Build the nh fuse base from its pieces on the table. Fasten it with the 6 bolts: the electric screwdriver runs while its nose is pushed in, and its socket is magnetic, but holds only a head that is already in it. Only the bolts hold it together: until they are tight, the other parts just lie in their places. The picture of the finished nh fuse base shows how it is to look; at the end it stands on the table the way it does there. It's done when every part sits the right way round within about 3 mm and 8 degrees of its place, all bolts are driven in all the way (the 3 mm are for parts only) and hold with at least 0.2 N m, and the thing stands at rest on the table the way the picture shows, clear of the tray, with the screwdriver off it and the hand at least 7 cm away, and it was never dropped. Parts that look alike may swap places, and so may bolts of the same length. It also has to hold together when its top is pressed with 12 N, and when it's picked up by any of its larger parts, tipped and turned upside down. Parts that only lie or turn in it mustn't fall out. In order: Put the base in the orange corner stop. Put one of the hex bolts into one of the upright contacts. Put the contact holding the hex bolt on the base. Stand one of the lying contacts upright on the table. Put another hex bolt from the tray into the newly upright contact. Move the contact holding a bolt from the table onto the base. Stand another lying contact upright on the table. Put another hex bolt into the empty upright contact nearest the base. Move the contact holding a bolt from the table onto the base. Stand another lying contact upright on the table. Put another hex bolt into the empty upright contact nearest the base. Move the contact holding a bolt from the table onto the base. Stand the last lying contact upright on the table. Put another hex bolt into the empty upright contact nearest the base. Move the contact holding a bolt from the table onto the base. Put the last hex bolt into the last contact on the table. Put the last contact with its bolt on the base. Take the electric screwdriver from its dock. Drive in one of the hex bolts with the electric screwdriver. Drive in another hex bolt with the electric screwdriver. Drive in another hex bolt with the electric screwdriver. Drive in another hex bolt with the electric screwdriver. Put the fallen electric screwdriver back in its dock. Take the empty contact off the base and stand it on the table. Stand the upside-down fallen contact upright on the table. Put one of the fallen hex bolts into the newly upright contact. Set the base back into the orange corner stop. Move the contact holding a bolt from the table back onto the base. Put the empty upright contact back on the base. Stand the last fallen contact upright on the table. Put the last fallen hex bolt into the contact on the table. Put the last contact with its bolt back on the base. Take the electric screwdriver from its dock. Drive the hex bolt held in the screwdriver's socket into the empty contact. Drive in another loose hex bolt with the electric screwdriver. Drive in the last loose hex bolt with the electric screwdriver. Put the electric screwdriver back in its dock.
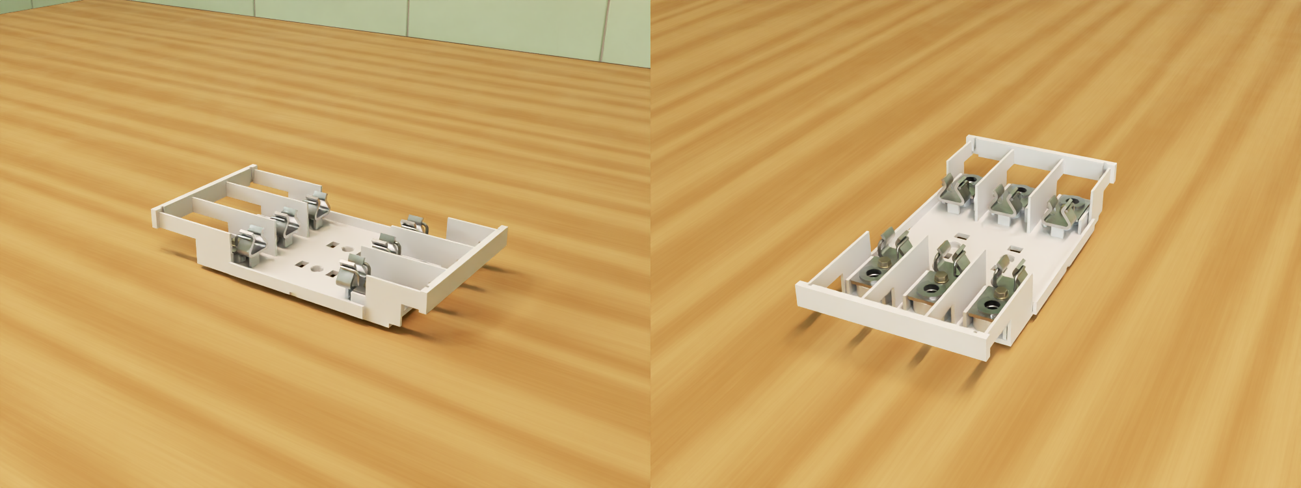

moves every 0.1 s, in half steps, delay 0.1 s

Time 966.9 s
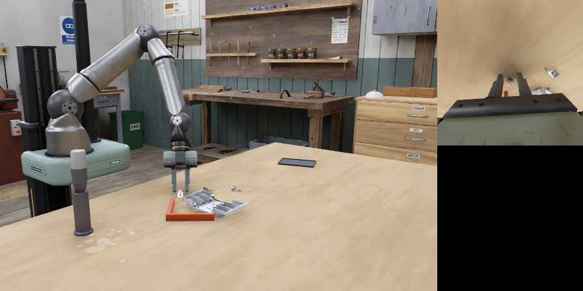C513 R470605551502589454600501507029e434480620

R500500500500500500497
hold
R500500500500500500497
hold
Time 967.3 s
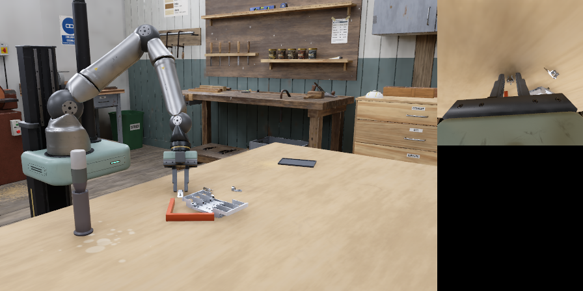C513 R470605551502589454600501507024e434480620

R500500500500500500497
hold
R500500500500500500497
hold
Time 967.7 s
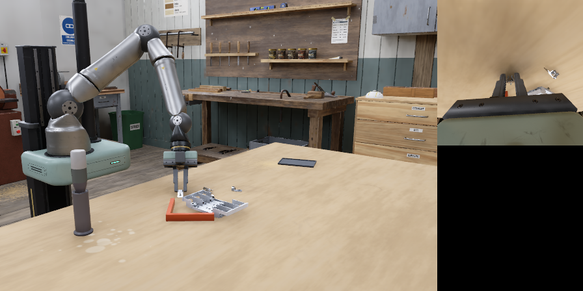C513 R469605551502589454600501507018e434480620

R500500500500500500497
hold
hold
hold
hold
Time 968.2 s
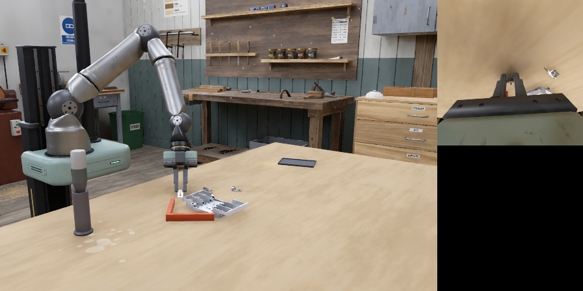C513 R469605551502589454600501507016e434480620

hold
hold
hold
hold
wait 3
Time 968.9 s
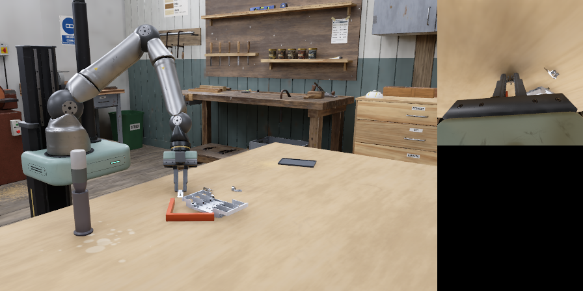C513 R469605551502589454600501507016e434480620

hold
hold
hold
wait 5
R500492500
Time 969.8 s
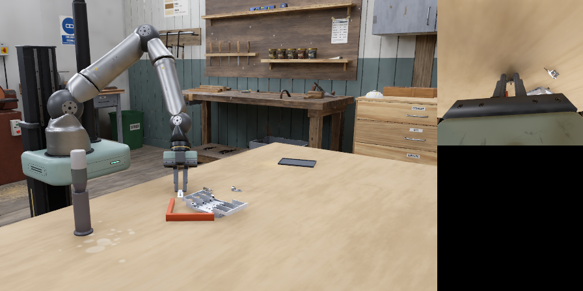C513 R469605551502589454600501507016e434480620

R500476500e500478504
R500460500e504460504
R500452500e506450502
R500450500e506448502
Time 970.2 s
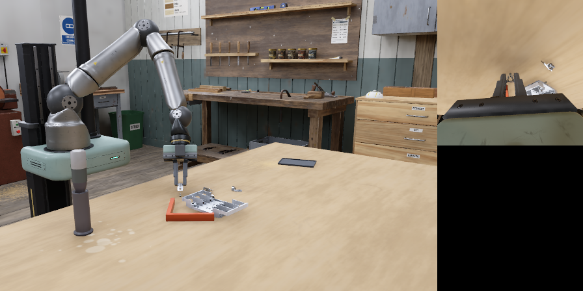C513 R470598551502589454600501507016e433475620

R500450500e506448502
R500458500e508456502
R498474500e510470502
R500490500
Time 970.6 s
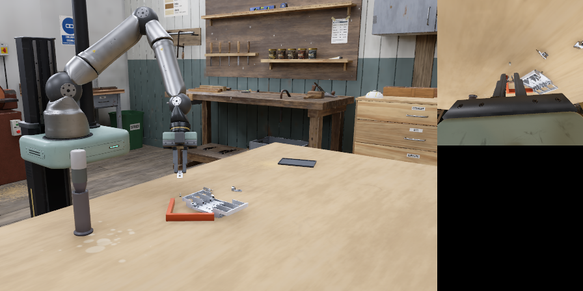C513 R470588551502589454600501507016e433465620

hold
hold
hold
hold
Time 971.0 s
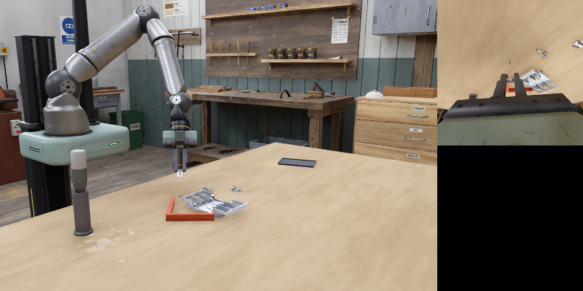C513 R470588551502589454600501507016e434463620

hold
B500501500
B500509500
B500523500
B500536500
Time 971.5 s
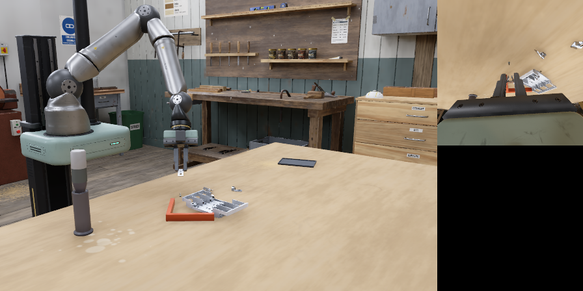C513 R471588553502589454600501507016e435463621

B500540500
B500535501
B500521501
hold
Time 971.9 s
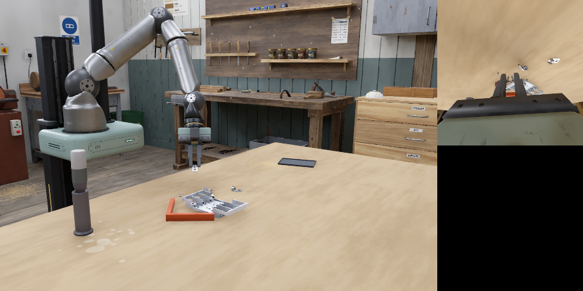C513 R482588567502589454600501507016e446463636

hold
hold
hold
hold
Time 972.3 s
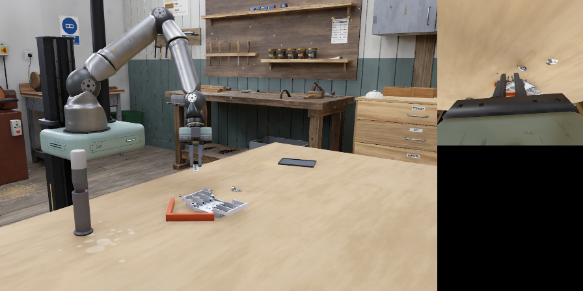C513 R481588566502589454600501507016e446463635

hold
hold
hold
hold
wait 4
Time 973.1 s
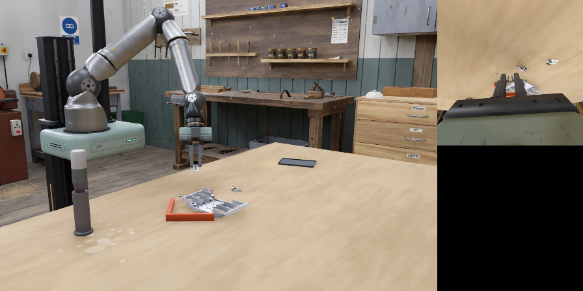C513 R481588566502589454600501507016e446463635

R502502502506490502500
R508502504518474503500
R514502505528458507500
R518502507535446510500e495448356
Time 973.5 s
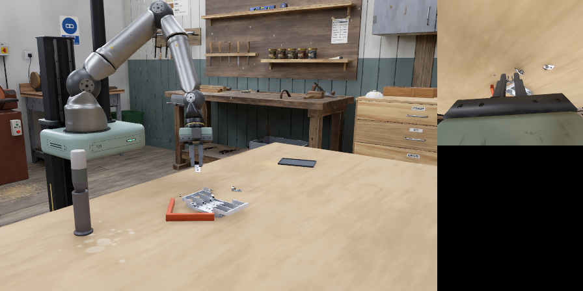C513 R483588567506593463598502521016e446459627

R522502509537440514500
R523502513539436518500
R523500513537432524500e502504380
R523500511533432530500
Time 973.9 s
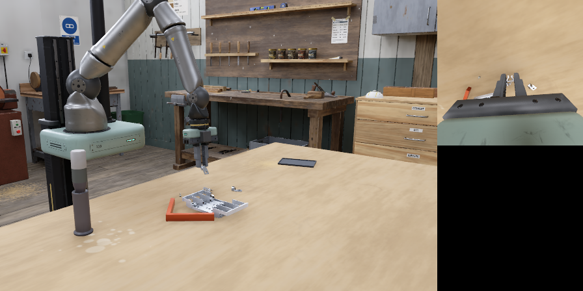C513 R487589569504600493577502563016e445451596

R523504513530432535500
R523504511526434537500
R521504513520434539500
R521504513512434541500
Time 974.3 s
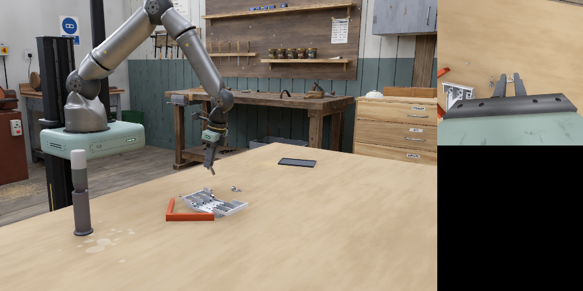C513 R492589572476597509535500594016e452460582

R521504511506436544500e558578535
R519504511500436544500
R519504513496434542500
R519504513490434541500
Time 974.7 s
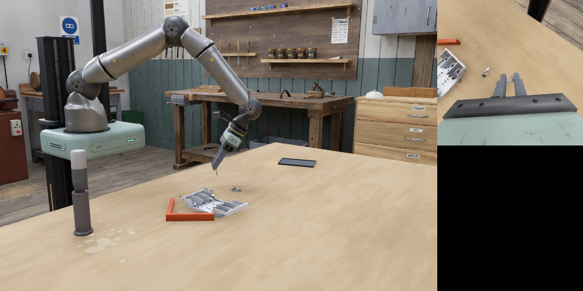C513 R497590575445583491484500599016e464476588

R521504511484436541500
R520504509478436539500
R518506509475438533500
R514506509477448525500
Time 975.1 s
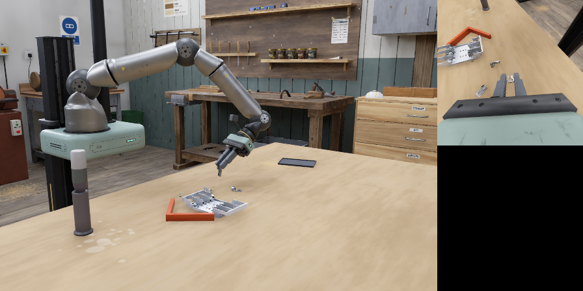C513 R501591577436560451439499579016e472493602

R508508506483462517500
R504516504490480508500
R504520502
R502518500
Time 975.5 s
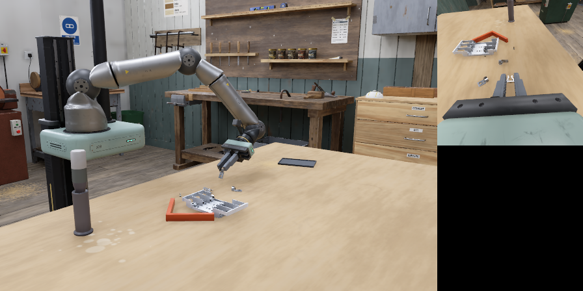C513 R503594578444547431422499563016e472501614

R500514500
R500510500
R500506500
hold
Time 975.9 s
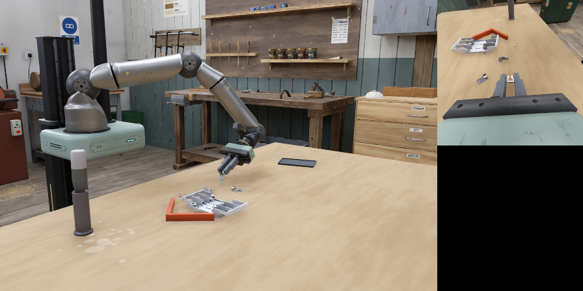C513 R503596578444547432422499563016e473504614

R500502500
hold
R500500500
hold
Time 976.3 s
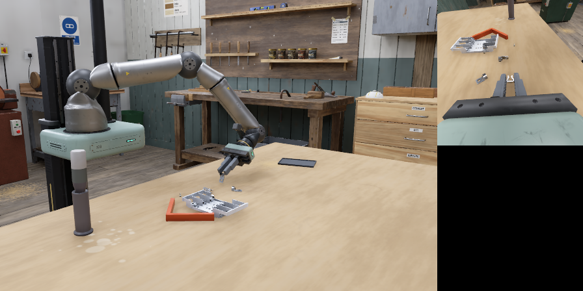C513 R503597578444547432422499563016e473505614

hold
R502504502
R502510504
R504514508
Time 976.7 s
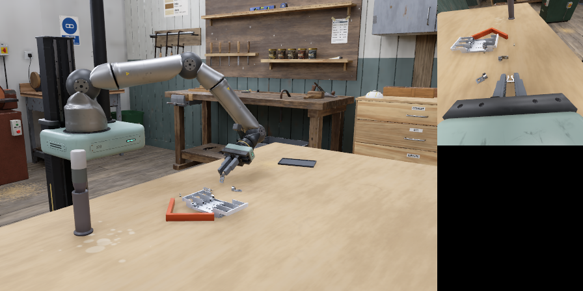C513 R504597578444547432422499563016e473505614

R509512512
R509512512
R506514510
R506514508
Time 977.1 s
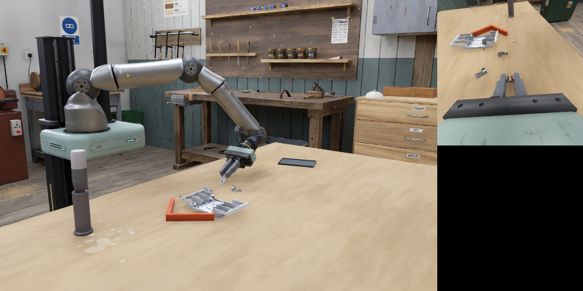C513 R505600581444547431422499563016e474509615

R506514506
R504516504
R502516504
R502512504
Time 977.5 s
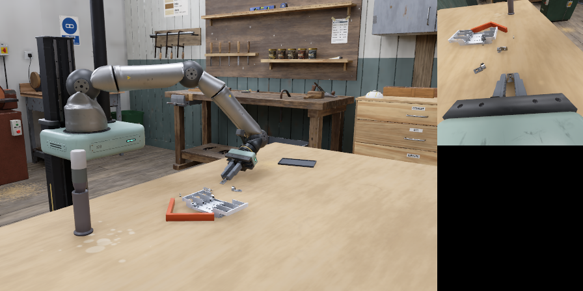C513 R506604582444547432422499563016e474514615

R502508502
R502506500
R502504500
hold
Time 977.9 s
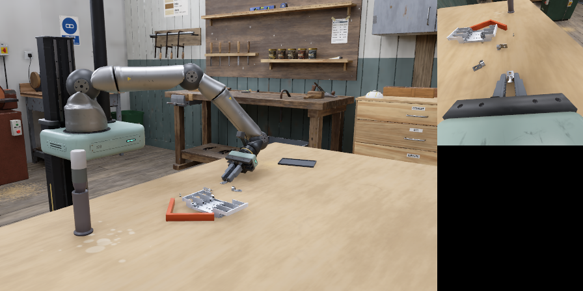C513 R507605582444547432422499563016e474515615

R502500500
hold
hold
hold
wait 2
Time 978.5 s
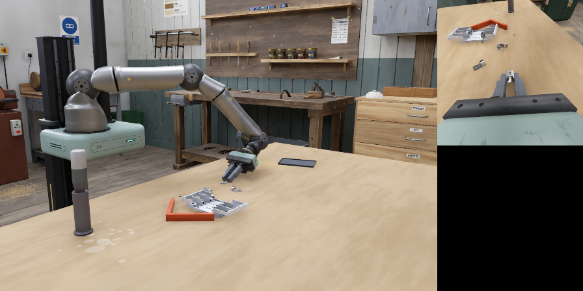C513 R507605582444547432422499563016e474516615

hold
hold
R500500500500500500509
hold
hold
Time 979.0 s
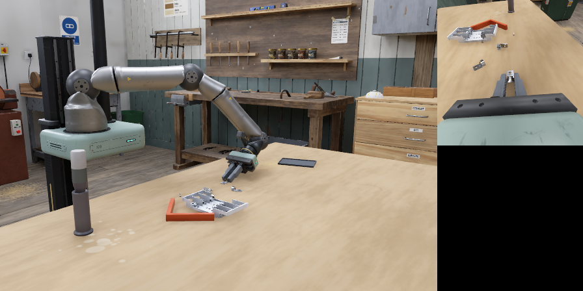C513 R507605582444547432422499563025e474516615

hold
hold
hold
hold
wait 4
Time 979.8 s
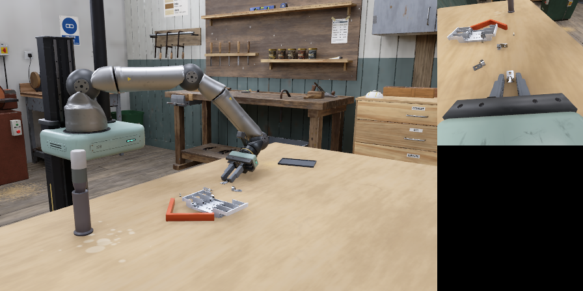C513 R507605582444547432422499563025e474516615

hold
hold
hold
hold
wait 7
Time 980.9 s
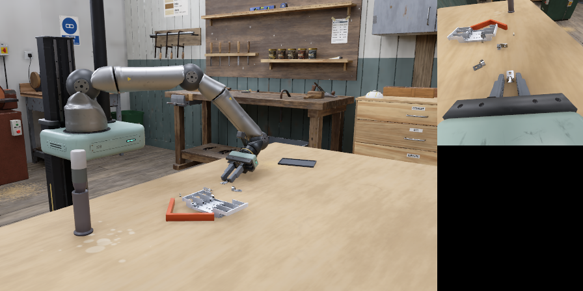C513 R507605582444547432422499563025e474516615

hold
hold
hold
hold
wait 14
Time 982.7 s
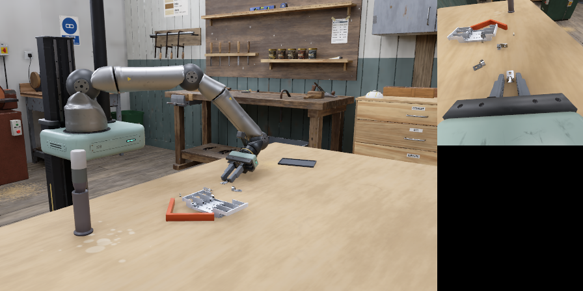C513 R507605582444547432422499563025e474516615

hold
hold
hold
hold
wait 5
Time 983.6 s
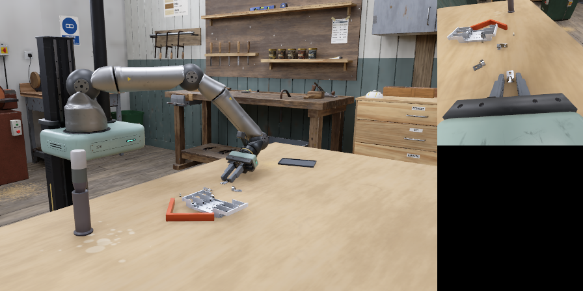C513 R507605582444547432422499563025e474516615

hold
hold
hold
hold
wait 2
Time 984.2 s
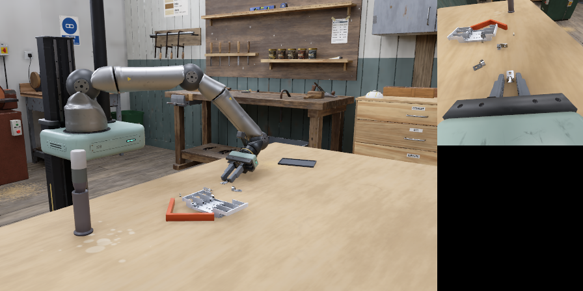C513 R507605582444547432422499563025e474516615

hold
hold
hold
hold
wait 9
